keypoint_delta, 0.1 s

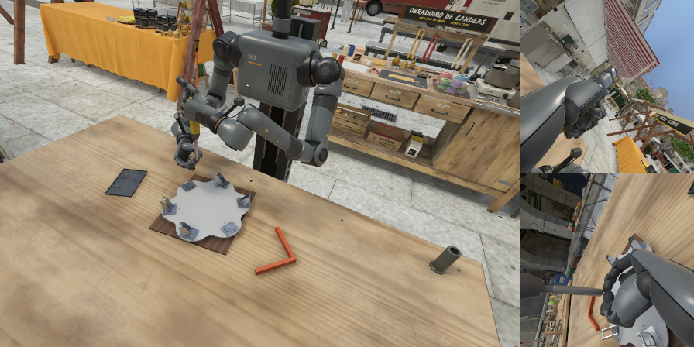R -162 548 710, 81 -10 -58, -49 44 -75, 0, tips 18 40 107, 24 53 108, 6 44 68, -13 41 61. L -179 319 769, -31 -14 94, 93 14 33, 0, tips 70 -93 79, 24 -38 70, 6 -36 69, -12 -33 65. Camera 690, 7 63 77, 99 -11 0

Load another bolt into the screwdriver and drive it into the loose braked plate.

R499499498502500505502500504t501502499i500496498m500500500r500500500 L500498500500503501500502501t497499500i500498496m500497495r500497495
